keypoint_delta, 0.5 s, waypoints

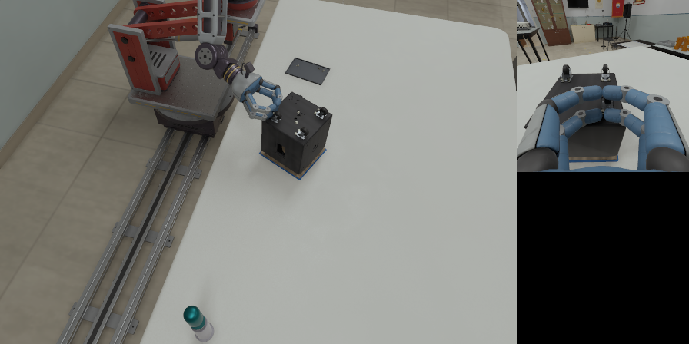R 50 805 725, 74 27 -61, -63 -1 -77, 0, tips 19 -8 130, 18 7 129, -18 9 131, -18 -9 130. Base. Camera 1001, 0 84 54, 100 0 0

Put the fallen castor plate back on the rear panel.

R500500500504500505496500495t500497501i500504501m500502500r500498500
